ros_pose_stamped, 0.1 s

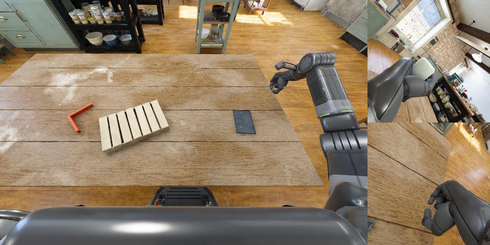R 594 -467 855, -15 2 -99, 98 -15 -15, 3, tips 18 34 107, 18 60 108, 6 43 74, -10 40 66, -21 39 59. L 418 851 1103, 100 1 7, 1 -99 -14, 0, tips 35 -65 102, 20 -35 72, 5 -34 72, -9 -30 68, -21 -28 67. Base. Head 0 53. Camera 103 6 1321, 53 0 -85, 0 -100 0
right_pose: {position: {x: 0.5939, y: -0.4669, z: 0.8551}, orientation: {x: -0.757, y: -0.649, z: 0.051, w: 0.054}}
right_gripper: {position: 0.0028}
right_thumb: {thumb_x: 0.0178, thumb_y: 0.0338, thumb_z: 0.1067}
right_index: {index_x: 0.0181, index_y: 0.0600, index_z: 0.1080}
right_middle: {middle_x: 0.0065, middle_y: 0.0430, middle_z: 0.0744}
right_ring: {ring_x: -0.0096, ring_y: 0.0399, ring_z: 0.0657}
right_little: {little_x: -0.0212, little_y: 0.0388, little_z: 0.0595}
left_pose: {position: {x: 0.4183, y: 0.8507, z: 1.1032}, orientation: {x: -0.682, y: 0.044, z: -0.728, w: 0.052}}
left_gripper: {position: 0.0000}
left_thumb: {thumb_x: 0.0348, thumb_y: -0.0650, thumb_z: 0.1019}
left_index: {index_x: 0.0197, index_y: -0.0353, index_z: 0.0717}
left_middle: {middle_x: 0.0055, middle_y: -0.0343, middle_z: 0.0717}
left_ring: {ring_x: -0.0087, ring_y: -0.0298, ring_z: 0.0684}
left_little: {little_x: -0.0213, little_y: -0.0285, little_z: 0.0670}
base: {forward: 0.0000, left: 0.0000, turn_left: 0.000}
head: {pan: 0.001, tilt: 0.931}

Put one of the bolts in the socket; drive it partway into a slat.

right_pose: {position: {x: 0.5948, y: -0.4703, z: 0.8526}, orientation: {x: -0.758, y: -0.648, z: 0.050, w: 0.056}}
right_thumb: {thumb_x: 0.0179, thumb_y: 0.0338, thumb_z: 0.1067}
right_index: {index_x: 0.0183, index_y: 0.0609, index_z: 0.1074}
right_middle: {middle_x: 0.0064, middle_y: 0.0431, middle_z: 0.0746}
right_ring: {ring_x: -0.0096, ring_y: 0.0399, ring_z: 0.0653}
right_little: {little_x: -0.0209, little_y: 0.0389, little_z: 0.0590}
left_pose: {position: {x: 0.4203, y: 0.8470, z: 1.1067}, orientation: {x: -0.684, y: 0.046, z: -0.726, w: 0.052}}
left_thumb: {thumb_x: 0.0319, thumb_y: -0.0747, thumb_z: 0.0953}
left_index: {index_x: 0.0206, index_y: -0.0443, index_z: 0.0527}
left_middle: {middle_x: 0.0047, middle_y: -0.0437, middle_z: 0.0510}
left_ring: {ring_x: -0.0091, ring_y: -0.0417, ring_z: 0.0463}
left_little: {little_x: -0.0218, little_y: -0.0406, little_z: 0.0440}
